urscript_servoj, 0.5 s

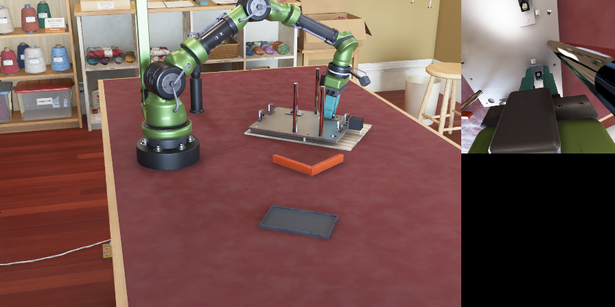R joints -18 54 -12 65 -137 -83 66, 510 138 43, -14 11 -98, 64 77 0, 21. Camera -162 -1522 617, 20 91 -37, 98 -22 -1
servoj([-0.3203, 0.9398, -0.2121, 1.1283, -2.3976, -1.4432, 1.1593])
rq_move(197)

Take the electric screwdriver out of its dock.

servoj([-0.3220, 0.9047, -0.2165, 1.1279, -2.3867, -1.4868, 1.1861])
rq_move(89)
